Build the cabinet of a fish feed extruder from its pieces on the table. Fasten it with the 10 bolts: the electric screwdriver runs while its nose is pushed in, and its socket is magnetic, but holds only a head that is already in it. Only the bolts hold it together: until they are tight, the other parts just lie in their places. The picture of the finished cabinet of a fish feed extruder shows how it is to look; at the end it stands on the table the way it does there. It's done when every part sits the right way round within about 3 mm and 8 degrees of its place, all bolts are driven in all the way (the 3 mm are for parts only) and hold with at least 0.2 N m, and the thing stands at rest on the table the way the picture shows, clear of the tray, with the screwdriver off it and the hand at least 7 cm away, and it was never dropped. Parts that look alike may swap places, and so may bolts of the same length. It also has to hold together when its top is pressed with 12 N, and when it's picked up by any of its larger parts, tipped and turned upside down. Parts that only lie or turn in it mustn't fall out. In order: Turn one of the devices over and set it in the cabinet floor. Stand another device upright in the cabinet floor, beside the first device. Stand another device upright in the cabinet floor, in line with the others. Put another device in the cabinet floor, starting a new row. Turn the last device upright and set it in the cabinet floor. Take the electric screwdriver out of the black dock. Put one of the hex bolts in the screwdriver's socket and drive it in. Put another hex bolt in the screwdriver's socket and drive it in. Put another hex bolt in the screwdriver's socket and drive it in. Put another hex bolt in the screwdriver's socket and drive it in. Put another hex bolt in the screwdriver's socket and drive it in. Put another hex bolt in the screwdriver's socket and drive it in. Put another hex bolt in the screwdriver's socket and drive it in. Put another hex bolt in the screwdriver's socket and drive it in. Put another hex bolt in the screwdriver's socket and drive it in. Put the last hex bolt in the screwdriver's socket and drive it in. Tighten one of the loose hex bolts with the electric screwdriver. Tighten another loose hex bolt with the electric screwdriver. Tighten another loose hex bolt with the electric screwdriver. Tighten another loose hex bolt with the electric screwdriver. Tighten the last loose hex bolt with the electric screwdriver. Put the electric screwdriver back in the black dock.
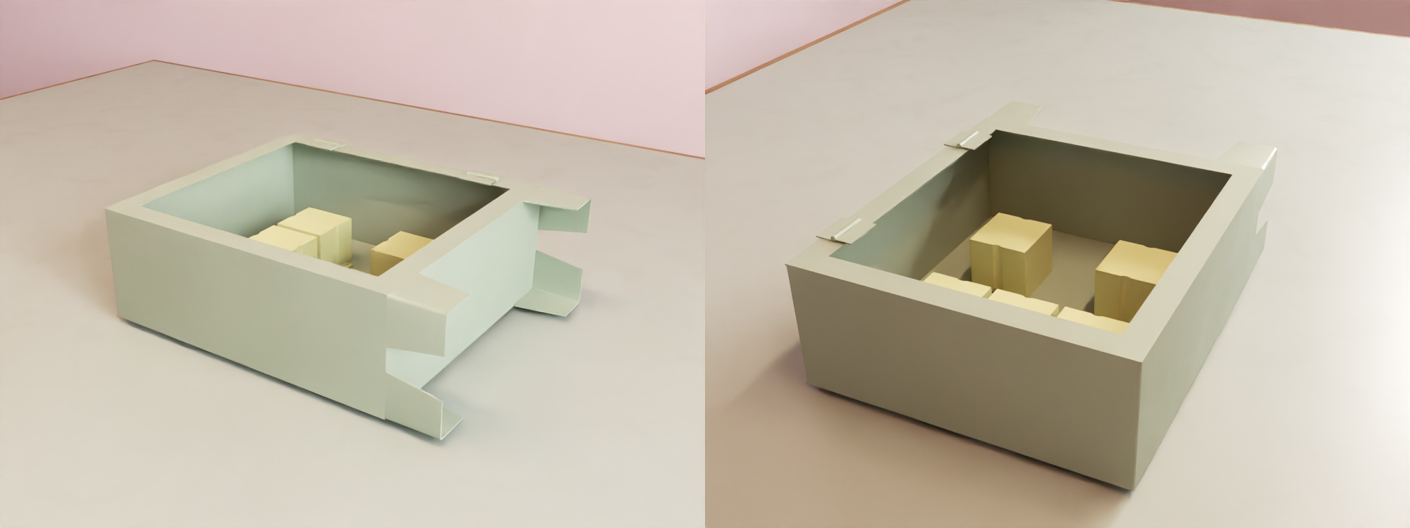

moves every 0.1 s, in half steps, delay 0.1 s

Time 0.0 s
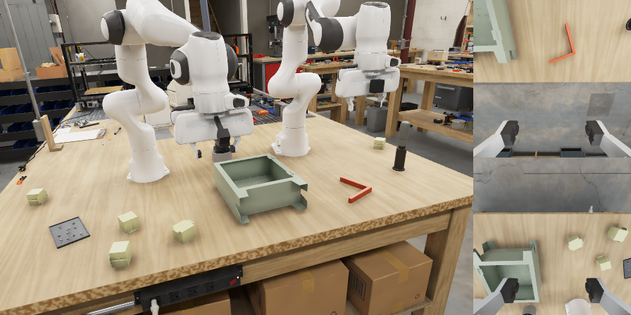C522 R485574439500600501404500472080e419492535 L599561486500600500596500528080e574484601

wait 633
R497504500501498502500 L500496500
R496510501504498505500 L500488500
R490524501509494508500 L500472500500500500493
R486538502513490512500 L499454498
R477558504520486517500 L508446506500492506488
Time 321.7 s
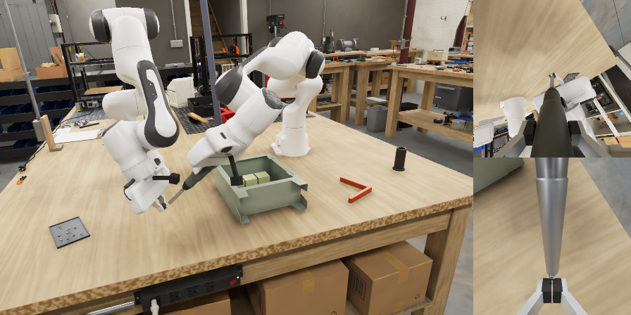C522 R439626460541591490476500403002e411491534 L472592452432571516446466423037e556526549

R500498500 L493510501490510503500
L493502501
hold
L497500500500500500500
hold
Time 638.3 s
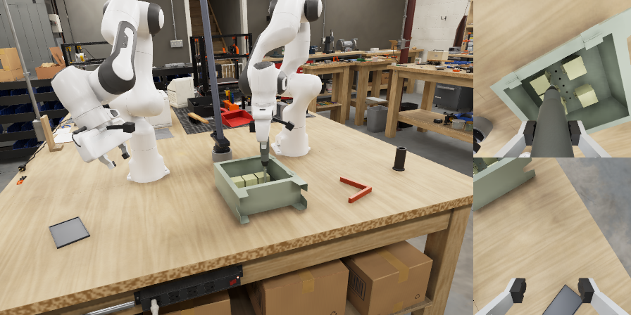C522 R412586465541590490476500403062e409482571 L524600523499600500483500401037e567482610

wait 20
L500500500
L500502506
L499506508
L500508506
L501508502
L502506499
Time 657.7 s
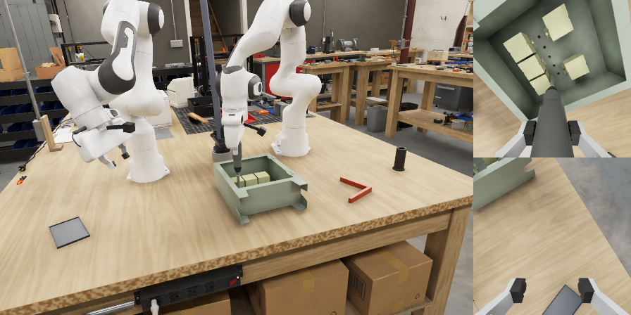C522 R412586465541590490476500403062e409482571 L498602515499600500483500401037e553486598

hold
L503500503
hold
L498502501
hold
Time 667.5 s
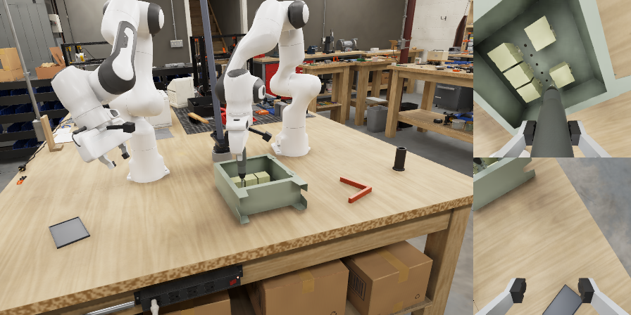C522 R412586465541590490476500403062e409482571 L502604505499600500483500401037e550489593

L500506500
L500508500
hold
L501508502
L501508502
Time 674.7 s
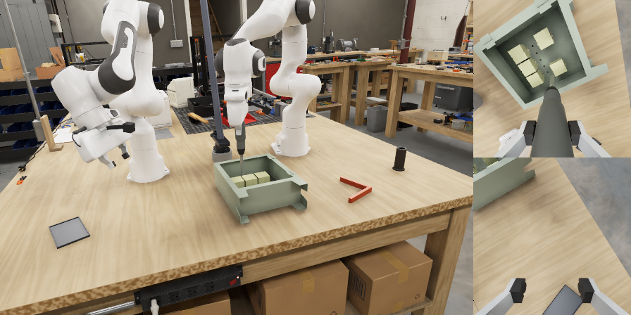C522 R412586465542590490476500403062e409482571 L502578505499600500483500401037e559484602

L584462491500504500500
L602488490500506500500
L607504487500506500500
L604504483502506499500
L604502483502506499500
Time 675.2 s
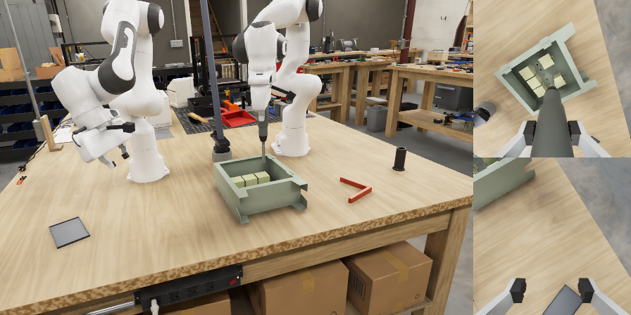C522 R412586465542590490476500403062e409482571 L524569503499600499478499402037e568482609

L605498484500506500500
L606500489500504500500
L607504496500504500500
L607504499500504500500
L605498497499504498500
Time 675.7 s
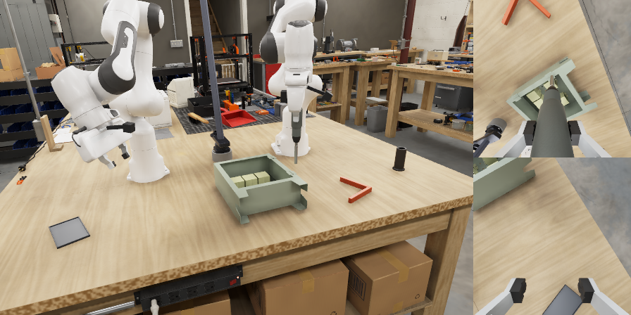C522 R412586465542590490476500403062e409482571 L552570500499600500473500404037e573482612

L605500494500504497500e520502502
L610500493502504499500
L613500494500504500500
L614498498500504500500
L610498509500504500500
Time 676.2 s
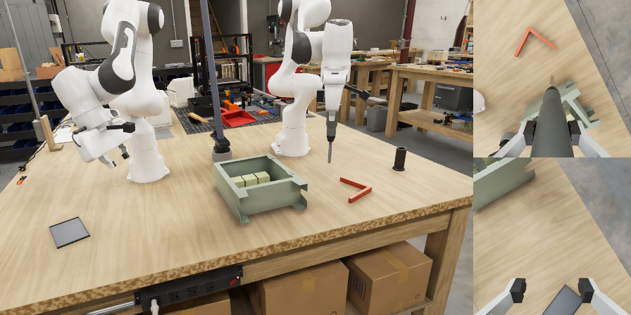C522 R412586465541590490476500403062e409482572 L581571498499600501468500405037e577482612

L606496520500504500500
L604494533499504498500
L600496544
L598498548499502498500
L597496549500504500500
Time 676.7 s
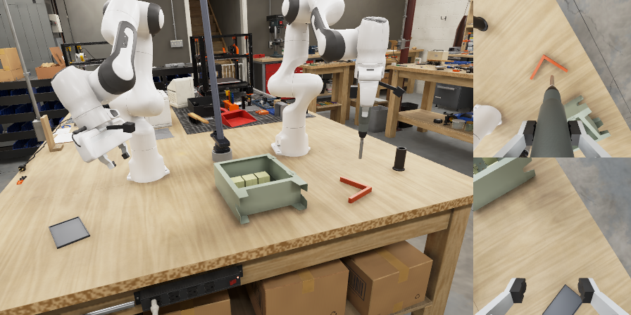C522 R412586465542590490476500403062e409482571 L609570505499600500464500407037e581482615

L596496545500504500500
L596500542502504499500
L596502542502504499500
L595502547500504500500e514502504
L586502558500504500500
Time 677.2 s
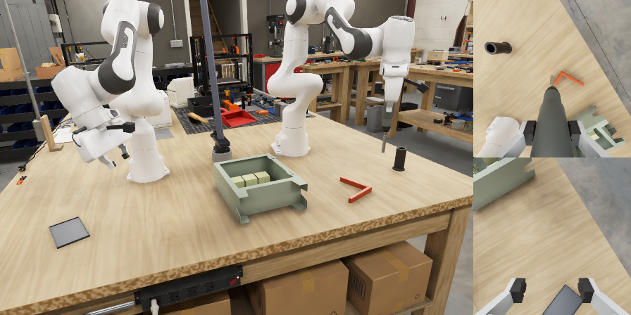C522 R412586465542590490476500403062e409482571 L635570517499600501460500408037e584482619

L577500569500504500500
L570498577500506497500
L567498579500506500500
L566500583500506500500
L566502583500504500500
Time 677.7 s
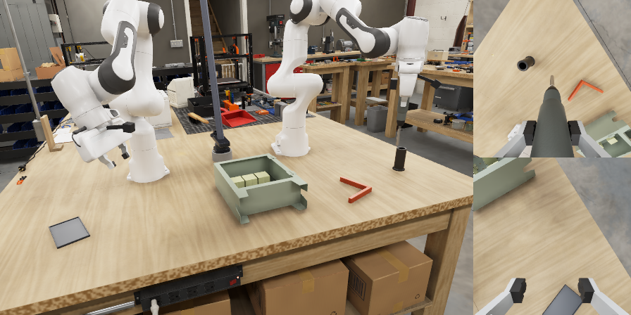C522 R412586465542590490476500403062e409482571 L656571535499600500455500411037e588483627

L558506574500504500500
L546514558502504499500
L531528537e509502498
L517540520
L505536506
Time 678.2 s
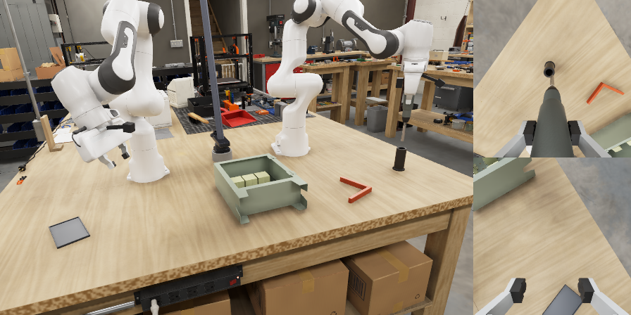C522 R412586465542590490476500403062e409482571 L669575552499600500452500412037e589484632

L501522502
L500508500
hold
hold
hold
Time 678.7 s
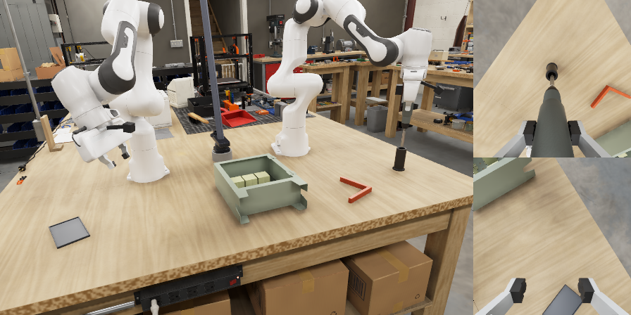C522 R412586465541590490476500403062e409482572 L670580553500600501452500412037e590484629

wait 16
L500500500
L501508502
L501520502
L500536497
L499552496
L497568500501500502500
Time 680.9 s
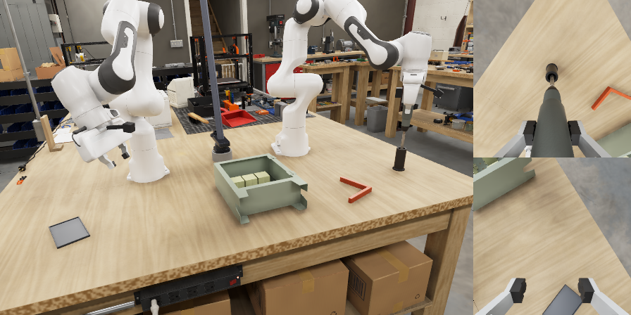C522 R412586465541590490476500403062e409482572 L670585553499600501452500412037e590484625

L500570503
L503558503
L503542503500500497500
L501528502
L501518502
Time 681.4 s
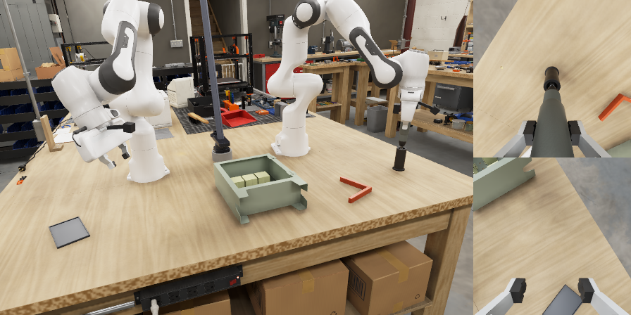C522 R412586465541590490476500403062e409482572 L670600554499600501452500412037e585485602

L502512499
L502510499
L499506498
L500502500
L500500500
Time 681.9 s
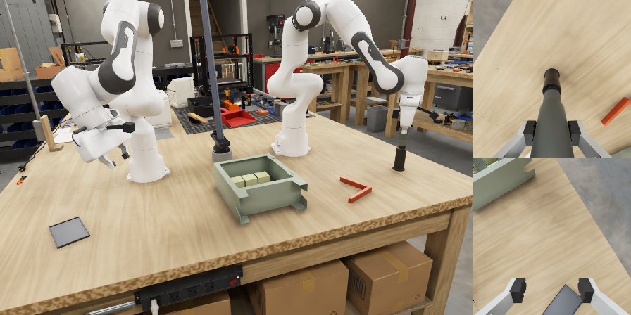C522 R412586465541590490476500403062e409482572 L670604554499600501452500412037e584486596

L500502500
hold
hold
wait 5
L500502500500500500525
hold
